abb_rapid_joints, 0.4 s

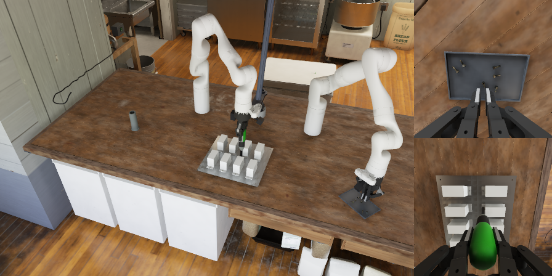R joints 31 38 -21 76 13 68 36, 457 36 193, 0 0 -100, 100 -2 0, 34. L joints -38 48 -10 88 10 45 62, 506 613 41, 0 0 -100, -61 -79 0, 8. Camera 1689 368 1190, -72 -30 -62, -36 93 -3
T_ROB_R: MoveAbsJ [30.9,38.4,-20.7,75.8,13.3,68.0,36.2], vmax, fine, tool0;
T_ROB_R: g_MoveTo 34.3;
T_ROB_L: MoveAbsJ [-38.3,47.6,-10.0,88.0,10.5,45.3,61.9], vmax, fine, tool0;
T_ROB_L: g_MoveTo 8.0;

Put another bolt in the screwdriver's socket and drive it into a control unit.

T_ROB_R: MoveAbsJ [30.9,38.6,-20.6,76.8,13.4,66.8,36.0], vmax, fine, tool0;
T_ROB_R: g_MoveTo 24.5;
T_ROB_L: MoveAbsJ [-36.7,48.1,-7.4,89.0,8.1,43.5,54.4], vmax, fine, tool0;
T_ROB_L: g_MoveTo 9.0;
